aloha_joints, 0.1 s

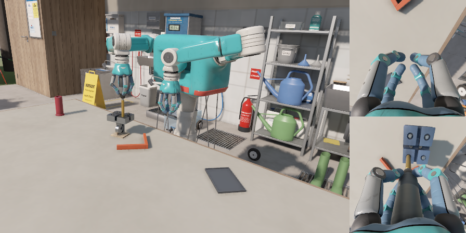R joints 91 10 -65 64 84 -96 -93, 475 48 221, -1 0 -100, -96 28 1, 24, tips 0 -18 122, 19 0 122, 0 19 122, -18 0 123. L joints 85 72 -86 121 -87 75 -44, 391 269 179, 0 0 -100, -34 -94 0, 16, tips 0 15 123, 15 0 123, 0 -15 123, -15 0 123. Torso joints 441. Base. Camera 1041 986 470, -66 -69 -31, -73 68 6
[1.475, 1.262, -1.498, 2.116, -1.521, 1.307, -0.777, 0.13, 0.000, 0.015, 0.123, 0.015, 0.000, 0.123, 0.000, -0.015, 0.123, -0.015, 0.000, 0.123, 1.581, 0.182, -1.131, 1.123, 1.460, -1.679, -1.625, 0.19, 0.000, -0.018, 0.122, 0.019, 0.000, 0.122, 0.000, 0.019, 0.122, -0.018, 0.000, 0.123, 0.441, 0.000, 0.000, 0.000]

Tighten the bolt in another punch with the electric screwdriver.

[1.475, 1.261, -1.498, 2.112, -1.519, 1.308, -0.781, 0.13, 0.000, 0.015, 0.123, 0.015, 0.000, 0.124, 0.000, -0.015, 0.124, -0.015, 0.000, 0.123, 1.562, 0.181, -1.139, 1.127, 1.451, -1.661, -1.625, 0.07, 0.000, 0.012, 0.099, -0.024, 0.000, 0.083, 0.000, -0.022, 0.086, 0.025, 0.000, 0.083, 0.441, 0.000, 0.000, 0.000]
